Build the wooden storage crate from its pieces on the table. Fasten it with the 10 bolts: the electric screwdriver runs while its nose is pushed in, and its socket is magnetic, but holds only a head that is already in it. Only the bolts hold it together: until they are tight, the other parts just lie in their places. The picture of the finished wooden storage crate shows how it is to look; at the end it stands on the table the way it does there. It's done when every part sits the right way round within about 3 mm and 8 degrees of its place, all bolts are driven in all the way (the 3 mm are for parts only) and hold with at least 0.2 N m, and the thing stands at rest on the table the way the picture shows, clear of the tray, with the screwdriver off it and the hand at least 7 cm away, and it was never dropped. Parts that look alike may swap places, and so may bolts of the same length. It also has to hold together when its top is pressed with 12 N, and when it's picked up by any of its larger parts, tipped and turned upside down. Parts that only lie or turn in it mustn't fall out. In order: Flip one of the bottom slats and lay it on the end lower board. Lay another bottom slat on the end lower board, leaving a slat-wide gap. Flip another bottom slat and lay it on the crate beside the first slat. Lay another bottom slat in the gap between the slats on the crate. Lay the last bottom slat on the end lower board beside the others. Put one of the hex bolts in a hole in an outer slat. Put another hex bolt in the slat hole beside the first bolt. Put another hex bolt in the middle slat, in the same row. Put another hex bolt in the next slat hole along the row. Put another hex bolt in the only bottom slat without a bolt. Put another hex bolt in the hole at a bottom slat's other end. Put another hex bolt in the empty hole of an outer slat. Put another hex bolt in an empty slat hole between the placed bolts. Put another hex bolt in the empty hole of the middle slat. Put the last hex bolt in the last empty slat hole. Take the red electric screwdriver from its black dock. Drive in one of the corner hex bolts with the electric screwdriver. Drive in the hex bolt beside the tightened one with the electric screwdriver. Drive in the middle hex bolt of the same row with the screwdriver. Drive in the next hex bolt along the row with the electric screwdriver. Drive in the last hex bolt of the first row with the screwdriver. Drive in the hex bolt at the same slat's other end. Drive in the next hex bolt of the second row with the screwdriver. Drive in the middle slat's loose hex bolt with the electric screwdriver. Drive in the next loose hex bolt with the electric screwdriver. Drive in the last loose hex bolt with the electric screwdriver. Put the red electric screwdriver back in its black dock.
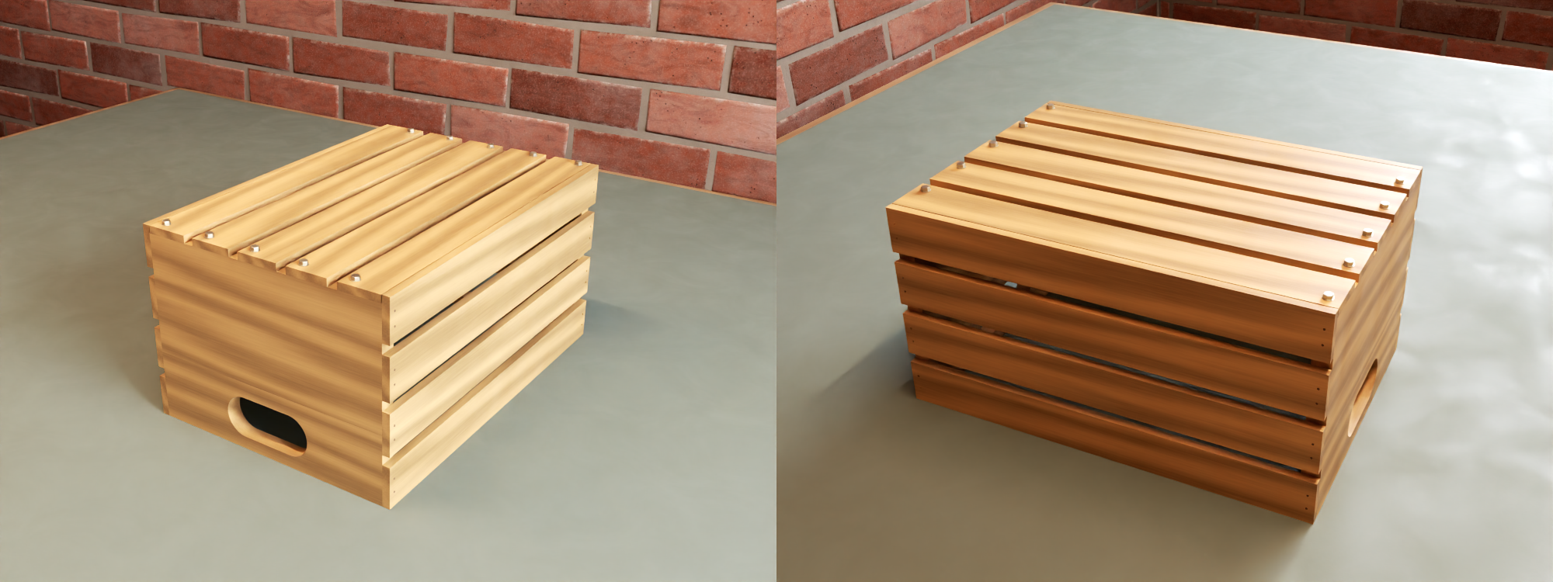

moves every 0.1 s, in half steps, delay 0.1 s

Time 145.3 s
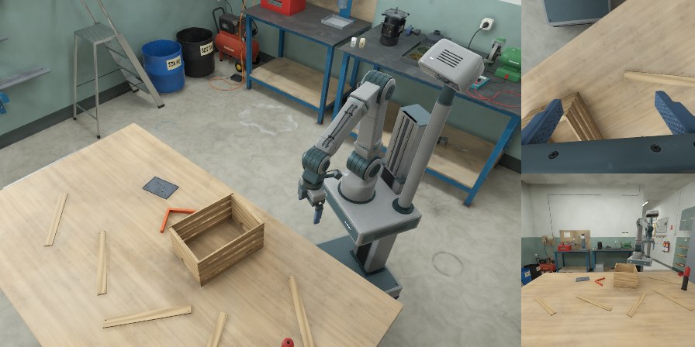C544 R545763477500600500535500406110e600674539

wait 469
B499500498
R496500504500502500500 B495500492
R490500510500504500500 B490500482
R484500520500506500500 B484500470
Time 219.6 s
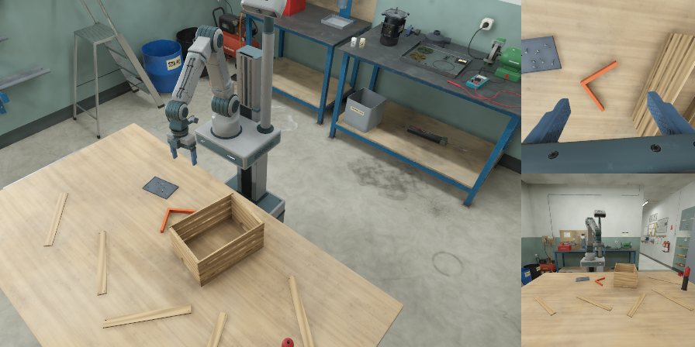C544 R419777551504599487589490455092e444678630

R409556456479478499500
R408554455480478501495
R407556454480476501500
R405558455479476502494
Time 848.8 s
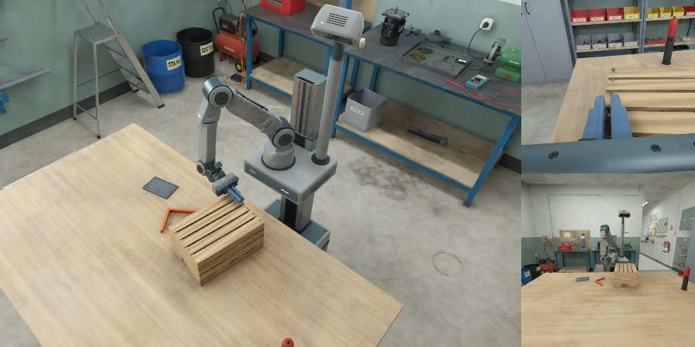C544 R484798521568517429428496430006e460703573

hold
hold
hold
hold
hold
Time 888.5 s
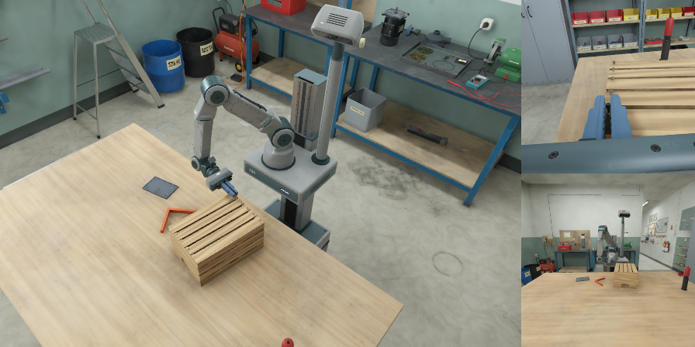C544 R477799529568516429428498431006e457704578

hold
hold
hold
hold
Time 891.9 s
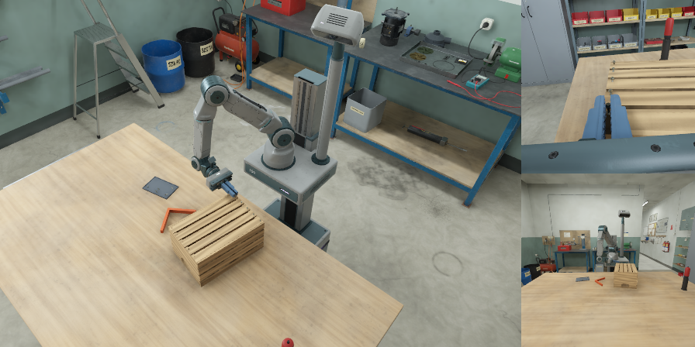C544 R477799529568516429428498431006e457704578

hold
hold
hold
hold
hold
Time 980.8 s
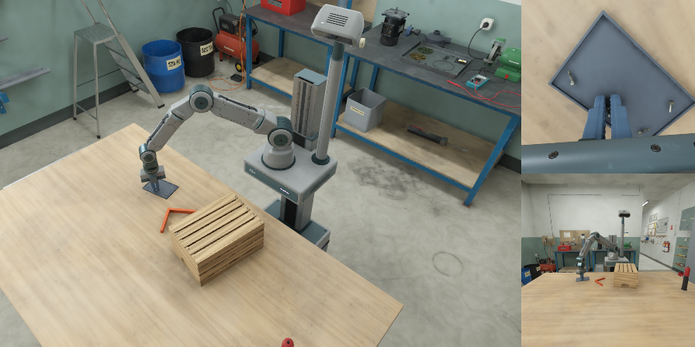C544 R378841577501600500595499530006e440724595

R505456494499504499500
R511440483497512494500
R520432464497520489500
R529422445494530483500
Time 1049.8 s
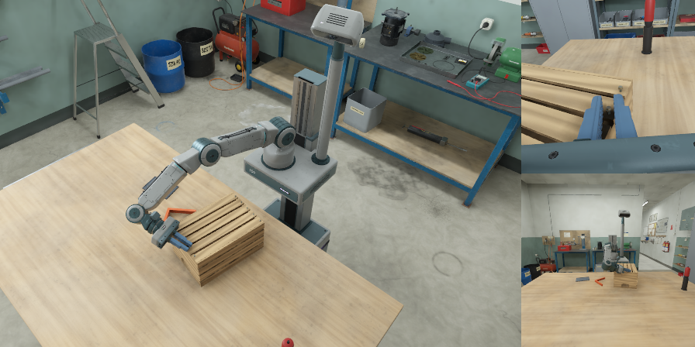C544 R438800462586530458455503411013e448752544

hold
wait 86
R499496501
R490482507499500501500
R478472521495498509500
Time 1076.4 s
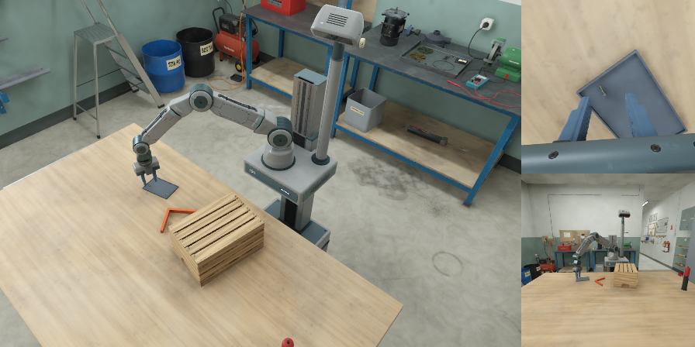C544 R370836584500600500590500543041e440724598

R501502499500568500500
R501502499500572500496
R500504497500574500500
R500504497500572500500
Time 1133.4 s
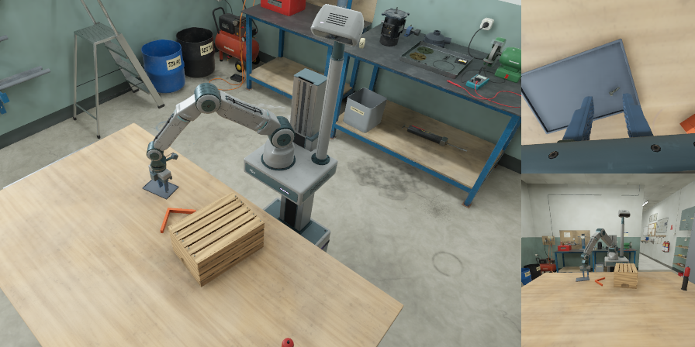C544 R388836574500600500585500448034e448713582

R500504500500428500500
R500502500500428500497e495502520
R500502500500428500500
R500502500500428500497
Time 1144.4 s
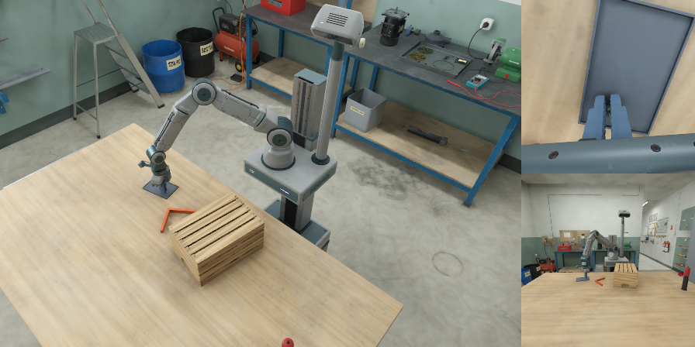C544 R388839573500600500520500598006e443718602

R509458476493532490500
R514462461490548485500
R517470453488558481500
R520476447489566476500
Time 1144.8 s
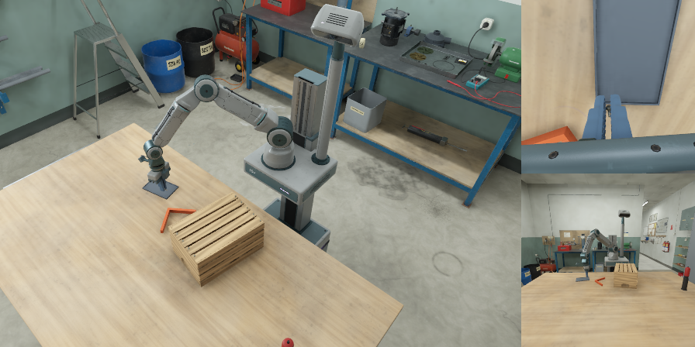C544 R390831567508599492548503588006e445715601

R519476444489566473500
R519476444492566471500
R517474444493566469500
R517476444498564468500
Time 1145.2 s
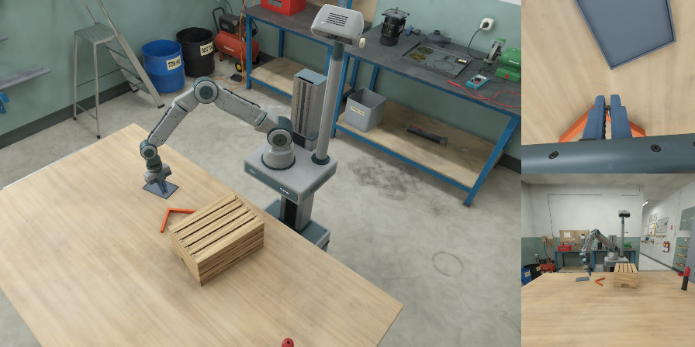C544 R395826554523595478585491552006e444716598

R519474444499562466500
R519472444500562465500
R517472447503562462500
R515474446504560460500
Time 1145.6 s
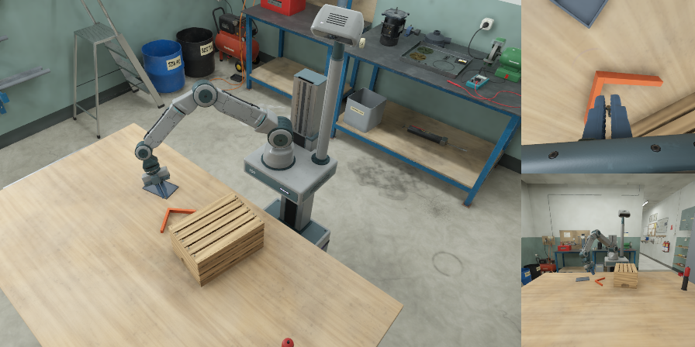C544 R398821545533589469594471516006e444718594

R517476444507558457500
R518474446508556456500
R517472447510554454500
R517472447511552453500
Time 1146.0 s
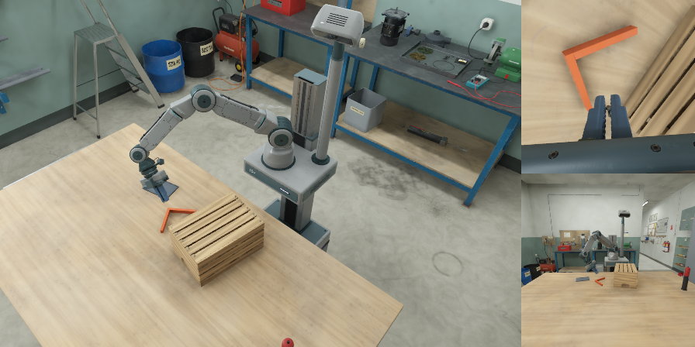C544 R401815534544580459580444478006e442721589

R518474446513552451500
R518474446515550449500
R518472446518548448500
R520474447520544447500
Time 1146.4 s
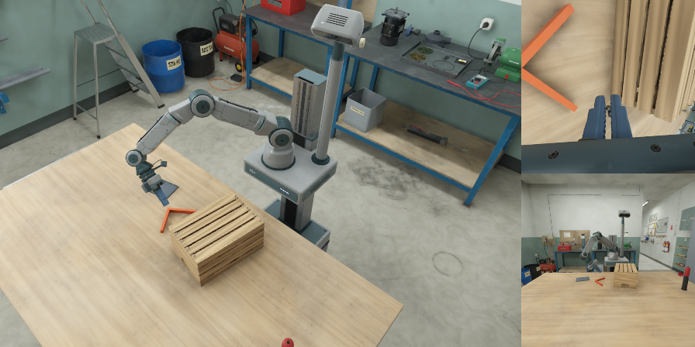C544 R405810523554568450544427448006e441724585

R520472447520542447500
R518472448519540444500
R515470449521540443500
R515472449525536441500
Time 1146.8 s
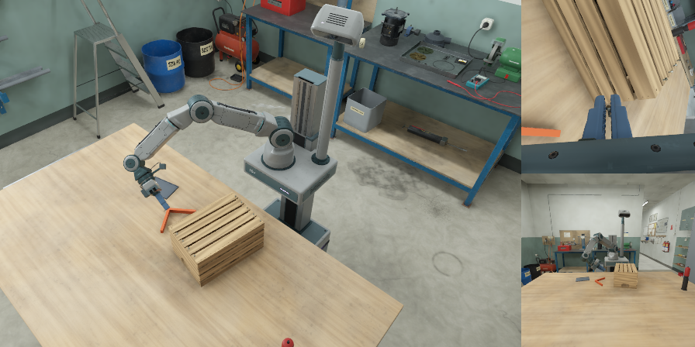C544 R409804512562554442498428431006e440728580

R514470447525532441500
R517472447526530440500
R517472447526528440500
R517472450528526438500
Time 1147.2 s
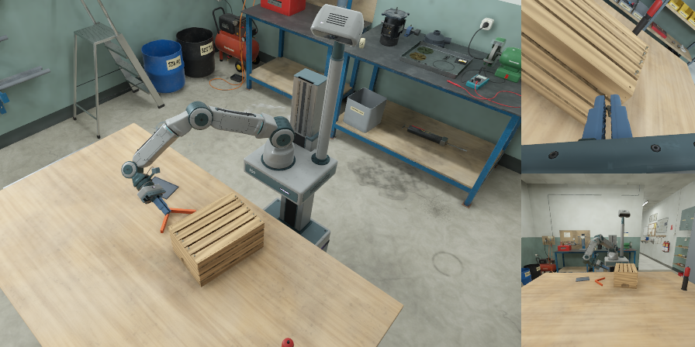C544 R412798500568536437453456424006e439733575

R515472449528522438500
R513472451526518440500
R513476457524514445500
R514490464519510460500
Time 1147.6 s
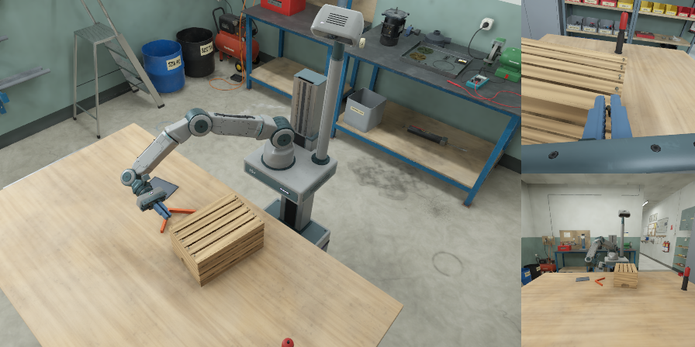C544 R415793492572522434434489425006e439738570

R515508470513506474500
R513520477507504487500
R511524485
R508516494
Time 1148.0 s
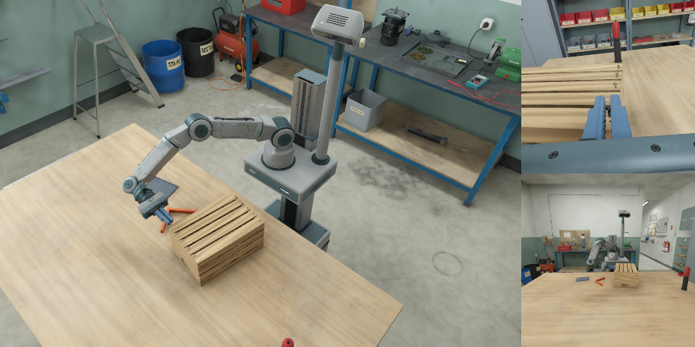C544 R418796487572517433431502427006e438741568

R504508498
hold
hold
hold
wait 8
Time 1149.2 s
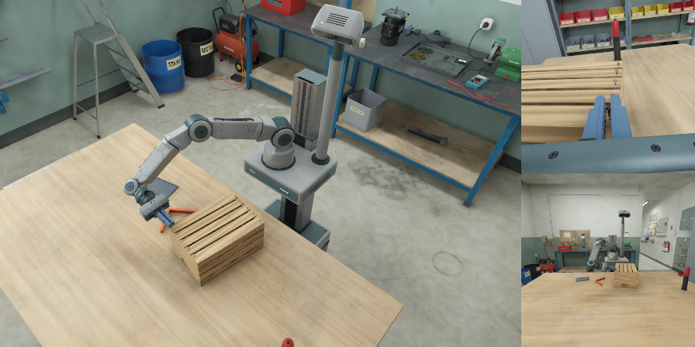C544 R418797487572517433431502427006e438741568

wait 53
R499502501
R499504501
R499506501
R500504500
R500504500
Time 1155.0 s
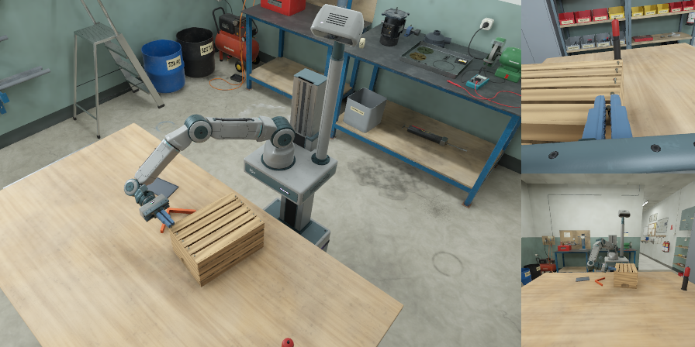C544 R418798487572517433431502427006e438742568

R500504500
hold
hold
hold
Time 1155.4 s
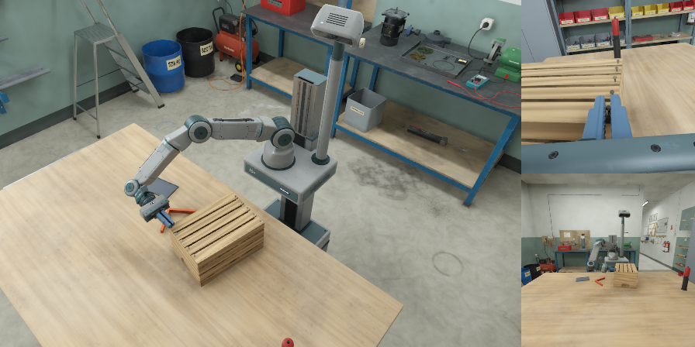C544 R418798487572517433431502427006e438742568

hold
hold
hold
hold
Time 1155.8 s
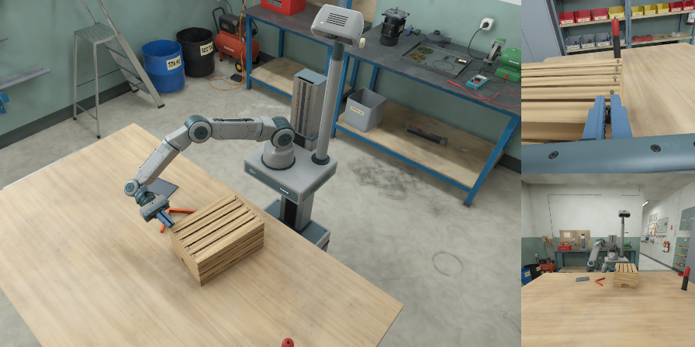C544 R418798487572517433431502427006e438742568

hold
hold
hold
hold
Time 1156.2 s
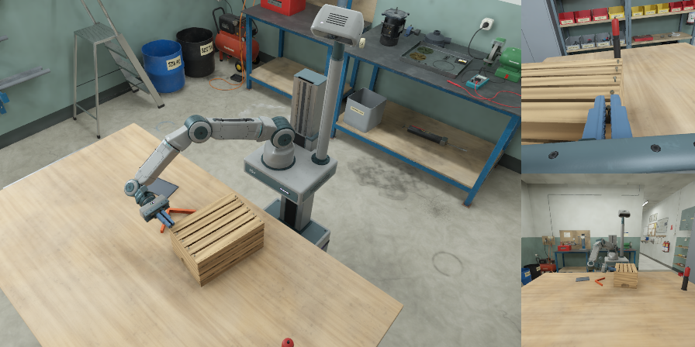C544 R418798487572517433431502427006e438742568

hold
hold
hold
hold
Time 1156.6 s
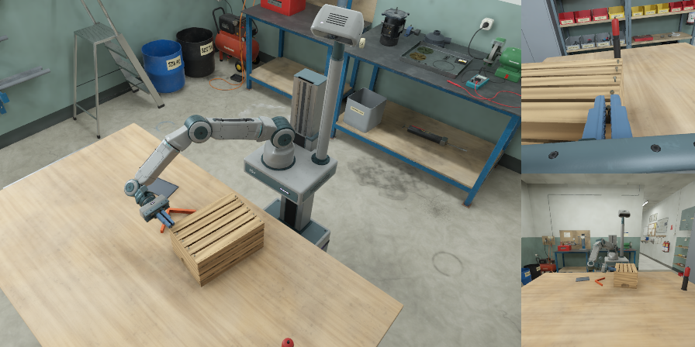C544 R418798487572517433431502427006e438742568

hold
hold
hold
hold
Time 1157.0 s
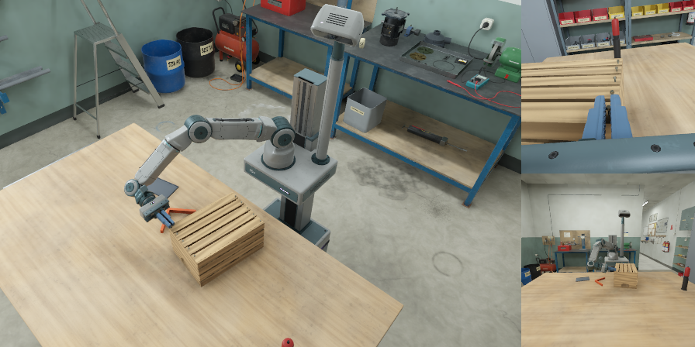C544 R418798487572517433431502427006e438742568

hold
hold
hold
hold
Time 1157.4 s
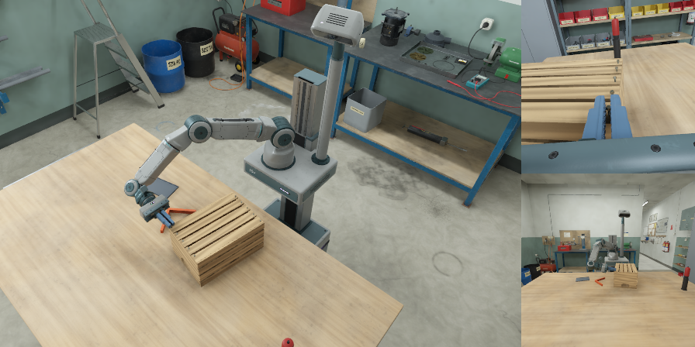C544 R418798487572517433431502427006e438742568

hold
hold
hold
hold
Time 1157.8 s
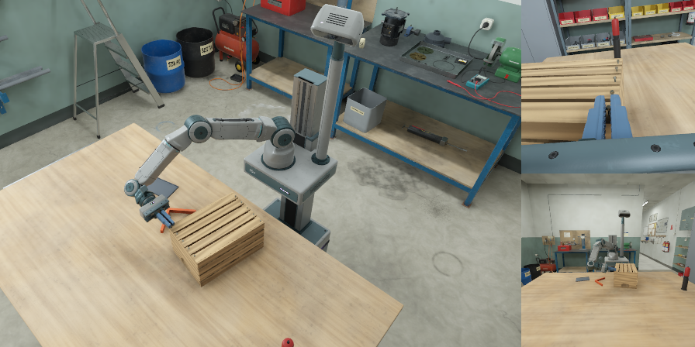C544 R418798487572517433431502427006e438742568

hold
hold
hold
hold
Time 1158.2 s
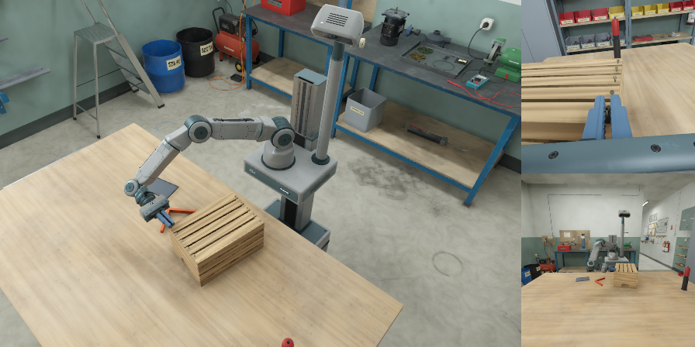C544 R418798487572517433431502427006e438742568

hold
hold
hold
hold
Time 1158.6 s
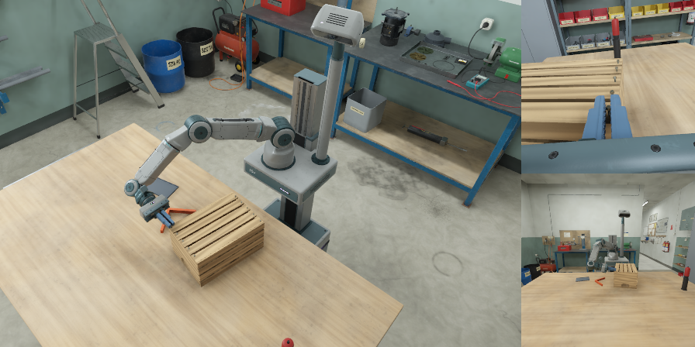C544 R418798487572517433431502427006e438742568

hold
hold
hold
hold
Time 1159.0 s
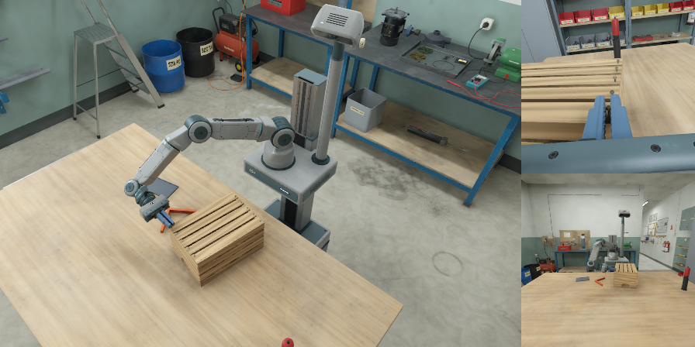C544 R418798487572517433431502427006e438742568

hold
hold
hold
hold
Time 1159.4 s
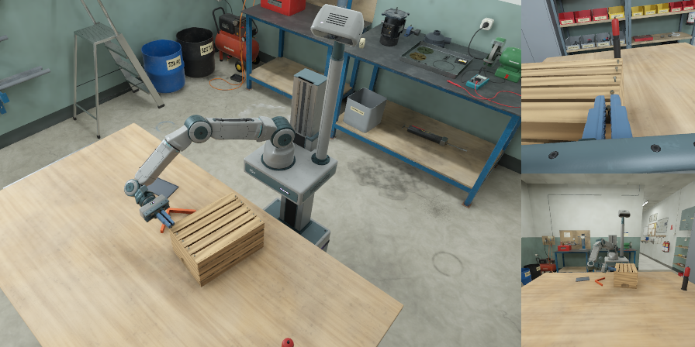C544 R418798487572517433431502427006e438742568

hold
hold
hold
hold
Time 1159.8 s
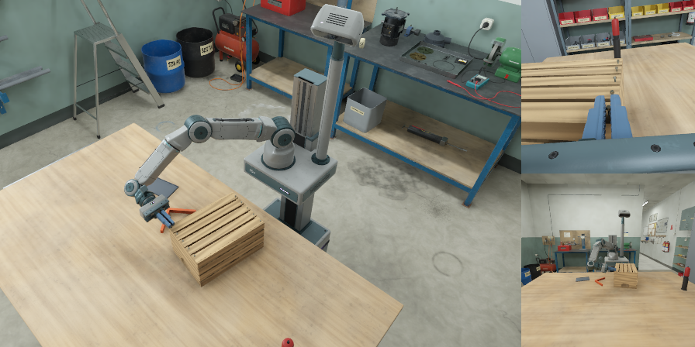C544 R418798487572517433431502427006e438742568

hold
hold
hold
hold
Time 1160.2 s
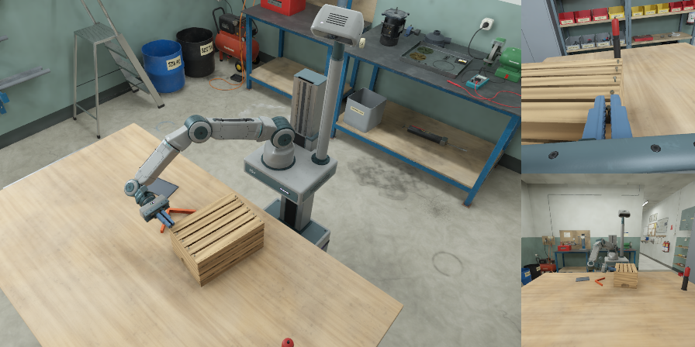C544 R418798487572517433431502427006e438742568

hold
hold
hold
hold
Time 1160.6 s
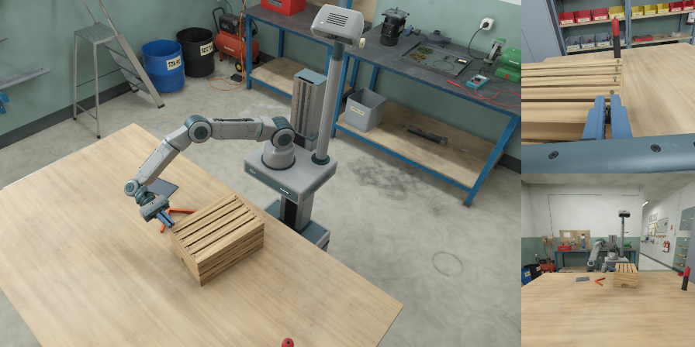C544 R418798487572517433431502427006e438742568

hold
hold
hold
hold
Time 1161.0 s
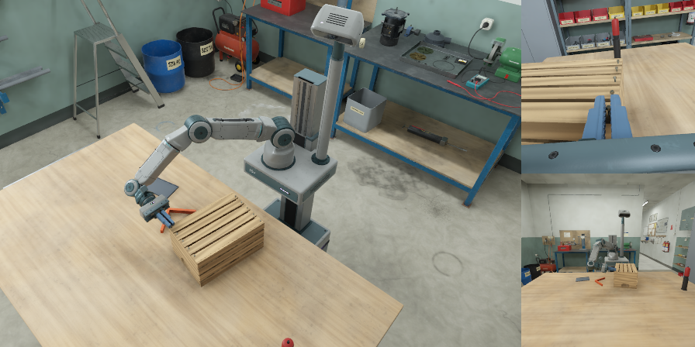C544 R418798487572517433431502427006e438742568

hold
hold
hold
hold
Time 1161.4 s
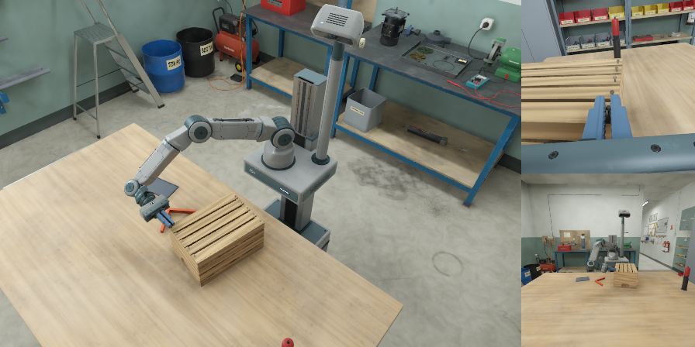C544 R418798487572517433431502427006e438742568

hold
hold
hold
R501504499
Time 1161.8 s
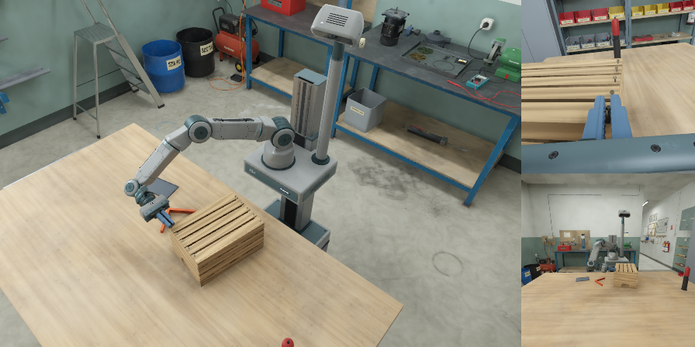C544 R418798487572517433431502427006e438742568

R500506497
R499506499
R500502500500500500514
R500500500500500500507
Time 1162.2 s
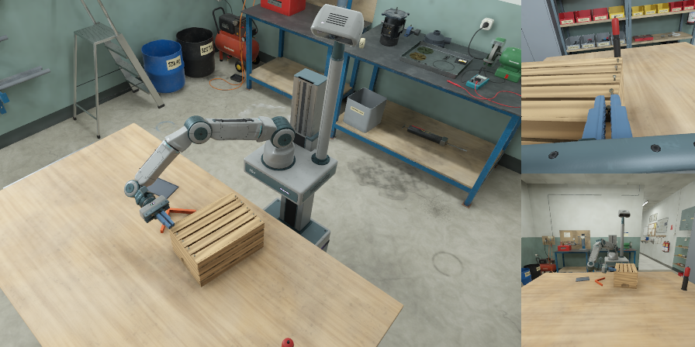C544 R418799487572517433432502427018e438743567

R500500500
hold
hold
hold
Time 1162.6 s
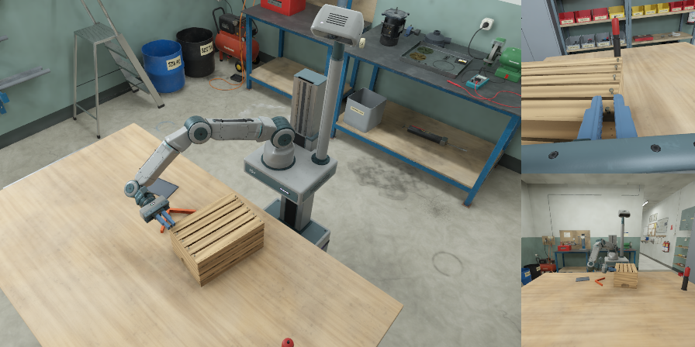C544 R418799487572517433432502427013e438743567

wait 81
R497492503
R492478512499500501500
R494470521499498513500
R508470529498494531500
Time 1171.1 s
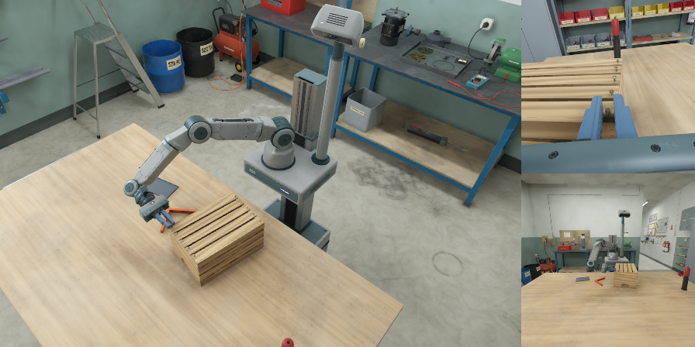C544 R416796489572519433432499427013e438740569

R525476532496490548500
R534478534496486560500
R538480538498482564500
R539480540499476565500
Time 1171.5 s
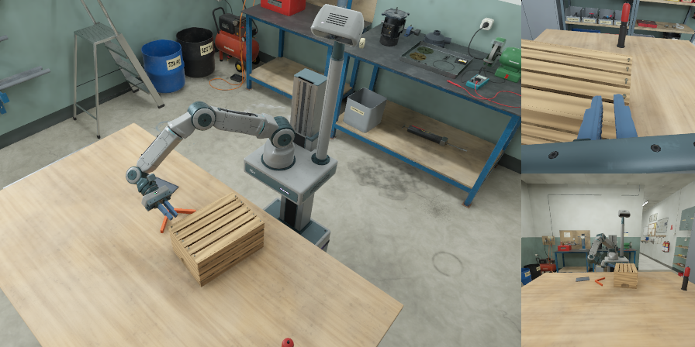C544 R422792496565543438444473422013e447720572

R541482541502472562500
R540480543503470561500
R538478544505466559500
R538476544506464558500
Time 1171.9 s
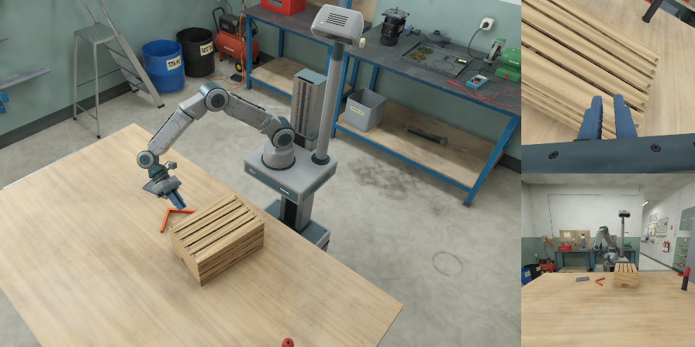C544 R430788505552569451476456413013e462700574

R537478543509460555500
R537478543510458551500
R535476544513456551500
R534476543514456549500
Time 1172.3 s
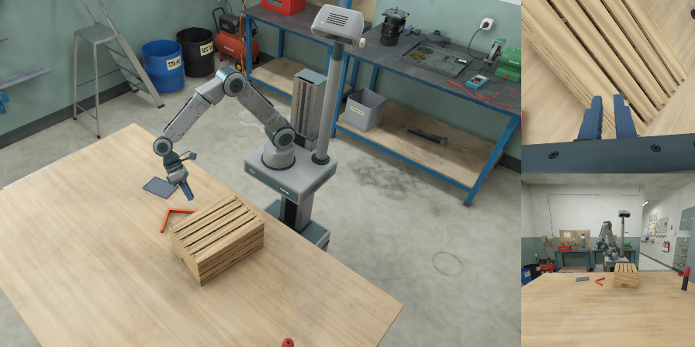C544 R437784512537586466513458410013e479687577

R535474541517454546500
R535474541521452542500
R532472541524452539500
R530474539524458533500
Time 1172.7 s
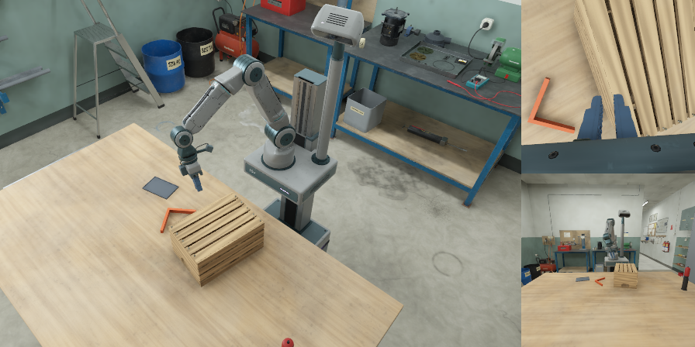C544 R444779521516598485552479417013e495679580

R522480532519466526500
R515486522515476517500
R507492512509484508500
hold
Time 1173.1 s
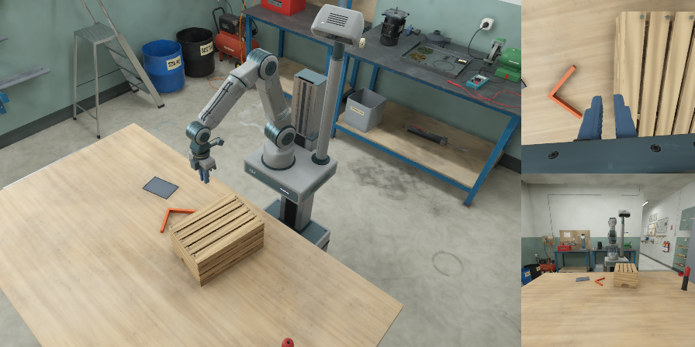C544 R448775527501600499571499429013e503677583

R501500501501498501500
hold
hold
hold
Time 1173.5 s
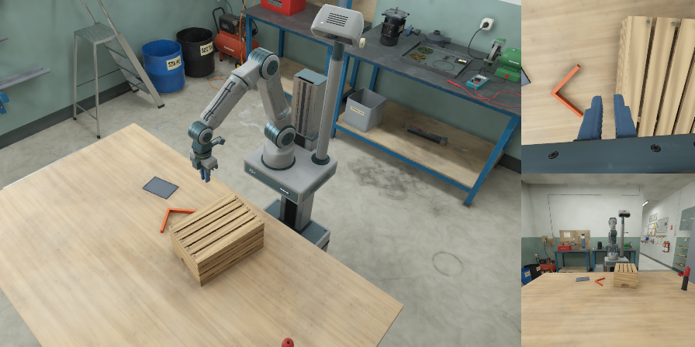C544 R448775527500600500572500431013e503677583

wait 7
B499500501
R503500497 B494500506
R508500491500498500500 B487500515
R518498484500494500500 B478499526
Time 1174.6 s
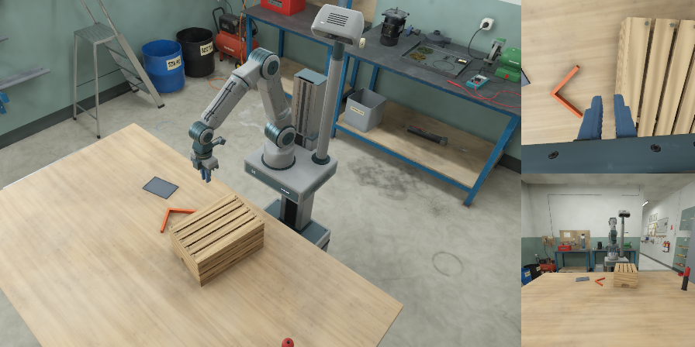C544 R451775527500600500573500432013e505677584

R526498478500492500500 B469499535
R532498475500490500500 B461498543
R530498479500492500500 B454498549
R530498479500492500500 B448497558
